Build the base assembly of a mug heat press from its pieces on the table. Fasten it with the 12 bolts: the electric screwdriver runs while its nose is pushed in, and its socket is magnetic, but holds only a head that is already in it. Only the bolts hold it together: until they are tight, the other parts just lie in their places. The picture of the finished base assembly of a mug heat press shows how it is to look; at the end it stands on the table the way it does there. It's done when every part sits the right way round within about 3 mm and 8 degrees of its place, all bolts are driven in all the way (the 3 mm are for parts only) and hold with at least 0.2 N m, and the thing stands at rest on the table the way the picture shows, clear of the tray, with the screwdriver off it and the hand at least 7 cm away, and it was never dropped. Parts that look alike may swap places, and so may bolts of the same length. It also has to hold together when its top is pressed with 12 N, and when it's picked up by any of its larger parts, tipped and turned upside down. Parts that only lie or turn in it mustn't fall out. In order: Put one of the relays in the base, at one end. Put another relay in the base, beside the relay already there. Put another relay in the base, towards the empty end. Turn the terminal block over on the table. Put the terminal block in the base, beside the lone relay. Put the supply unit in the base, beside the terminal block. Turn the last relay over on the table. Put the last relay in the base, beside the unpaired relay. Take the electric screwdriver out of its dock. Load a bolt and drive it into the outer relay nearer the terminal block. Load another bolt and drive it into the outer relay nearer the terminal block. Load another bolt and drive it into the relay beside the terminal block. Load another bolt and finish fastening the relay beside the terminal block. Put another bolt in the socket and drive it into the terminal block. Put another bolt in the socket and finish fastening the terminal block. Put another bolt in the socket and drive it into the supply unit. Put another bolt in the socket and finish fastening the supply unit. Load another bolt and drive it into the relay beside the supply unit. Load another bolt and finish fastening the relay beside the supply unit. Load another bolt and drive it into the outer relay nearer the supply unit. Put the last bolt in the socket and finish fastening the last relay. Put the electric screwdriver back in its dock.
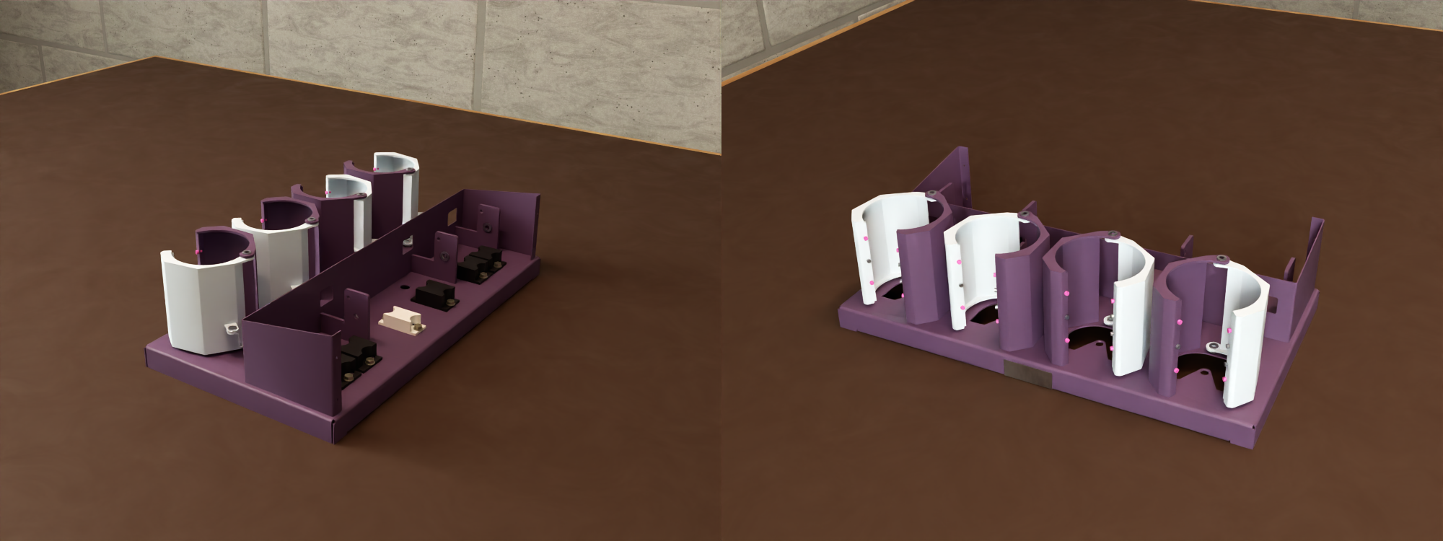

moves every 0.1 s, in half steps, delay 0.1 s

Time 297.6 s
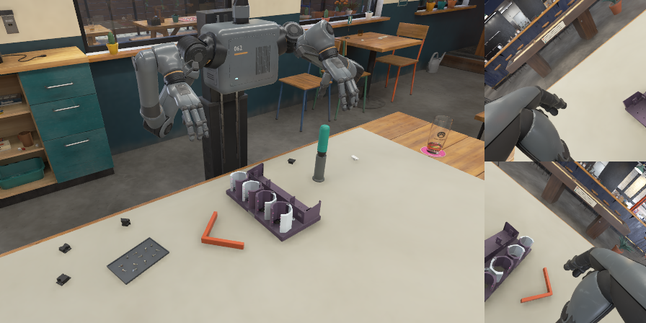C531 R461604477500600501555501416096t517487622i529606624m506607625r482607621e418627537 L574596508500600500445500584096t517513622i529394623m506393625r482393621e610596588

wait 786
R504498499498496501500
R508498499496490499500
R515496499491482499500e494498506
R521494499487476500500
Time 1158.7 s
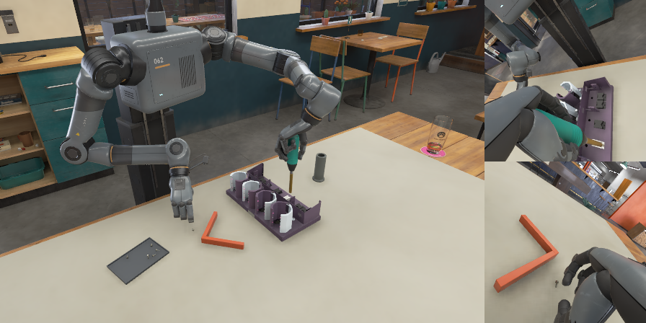C531 R453674455504600495508494401010t517528608i526565609m506544575r487540567e359629493 L539634483510599489597488481028t517475623i526429624m506431624r486457556e540580566

R499480496502520493500m500500497r500500497 L492462496i501513497m499512496
R497470492505532490500 L483442493i501513497m499512496
R498470488506544487500m500500497r500500497 L470426487i501513497m499512496e505468490
R497484484505554483500t500501500m500500497r500500497 L455418480i501513497m499512496
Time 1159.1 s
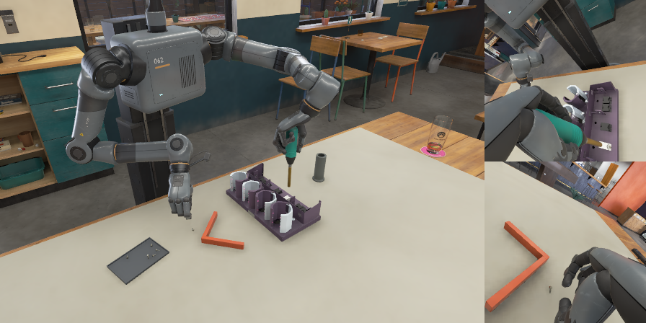C531 R453669454509600496490497401006t517531607i525563608m506544572r487540564e362631497 L536625482510599489597488481028t517475623i526429624m506431624r486457556e541577565

R496502482504558482500m500500497e540514537 L441418472i501513497m499512496
R494526483502556482500t500501500i500499500m500500497r500501498 L429426466i501513497m499512496
R497538486501548485500t500499501i500500501m500500504r500500504e525506510 L419438463i501513497m499512496
R498538494500536487500m500500506r500500505e513504494 L412452459i501513497m499512496
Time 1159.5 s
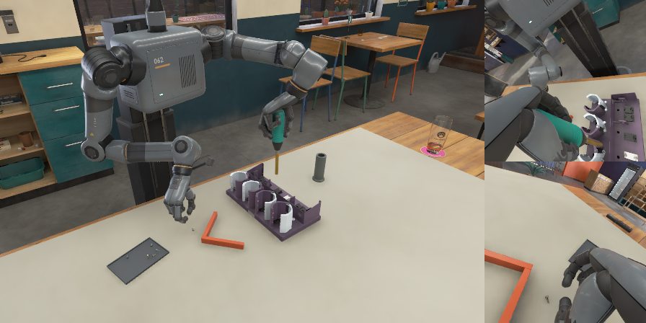C531 R453672450520598493450504413005t517532607i525562608m506544569r487541561e371634505 L523608475510599489597488481028t517475623i526429624m506431624r486457556e541571560

R499526498497524492500 L408466456i501513497m499512496
R500514500499512496500t500499500r500500502e502502495 L406486456i501513497m499512496
R500504500499504498500 L412502459i501513497m499512496
L424516465i501513497m499512496
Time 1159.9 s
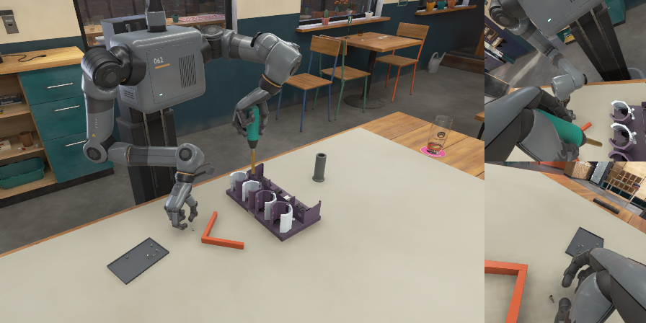C531 R453677449524596489438507422006t517530608i525563609m506544575r487540566e373635504 L503603466510599490597488480028t517475623i526429624m506431624r486457556e537569549

L444522473i501513497m499512496e482506468
Re497500492 L464522483i501513497m499512496
L482518491i501513497m499512496
L493508498i501513497m499512496
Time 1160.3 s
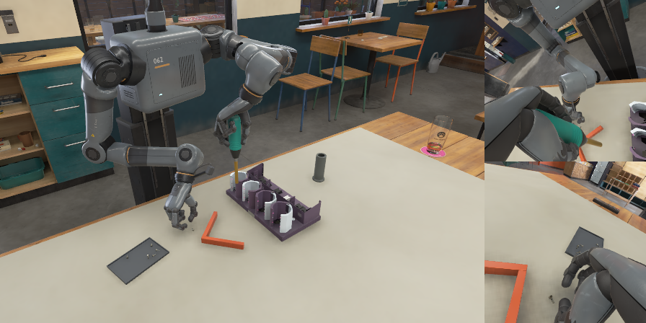C531 R453677449524596489438506422006t517530608i525563609m506544575r487540567e372635503 L492609460510599489597488481028t517475623i526430624m506431624r486457556e533571541

Li501513497m499512496
Li501513497m499512496
Li501513497m499512496
Li501513497m499512496
Li501513497m499512496
Li501513497m499512496
Li501513497m499512496
